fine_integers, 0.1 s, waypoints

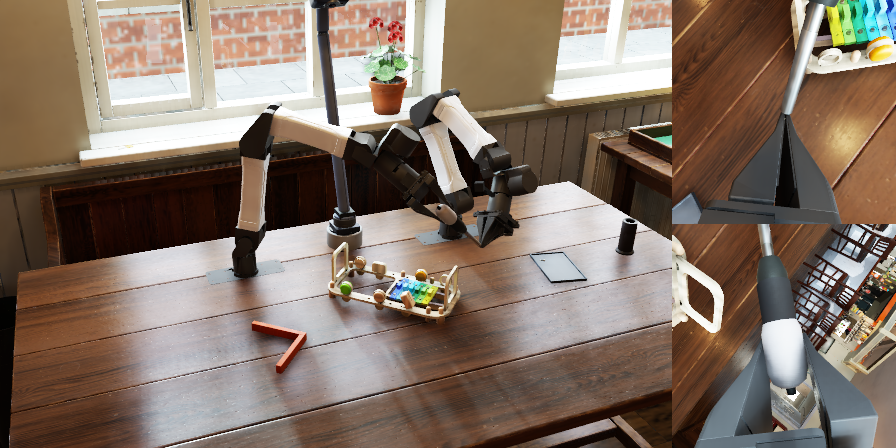R 346 122 221, 74 48 -46, -2 71 70, 34. L 322 241 112, 55 -47 -69, -81 -49 -31, 1. Camera 1708 -642 952, -84 30 -44, 34 94 -1
34553,12237,22051,3711,21532,9010,3396,32245,24090,11193,23465,-15314,11842,143

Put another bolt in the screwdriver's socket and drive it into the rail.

34525,12224,22005,3653,21507,9040,2412,32222,24085,11148,23457,-15324,11810,0
